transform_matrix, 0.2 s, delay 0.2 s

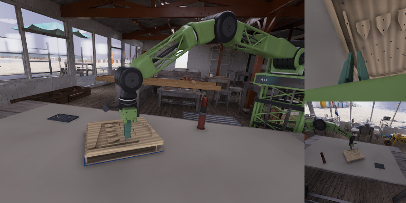R 1135 -211 69, 1 -1 -100, -27 -96 0, 11. Base. Camera 1399 282 379, -59 -76 -26, -80 60 5
matrix: 0.962 -0.273 0.008 1.135 -0.273 -0.962 -0.006 -0.211 0.009 0.004 -1.000 0.069; gripper: 0.011
base: 0.000 0.000 0.000

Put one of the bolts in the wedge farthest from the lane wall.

matrix: 0.962 -0.273 0.008 1.135 -0.273 -0.962 -0.006 -0.211 0.009 0.004 -1.000 0.087
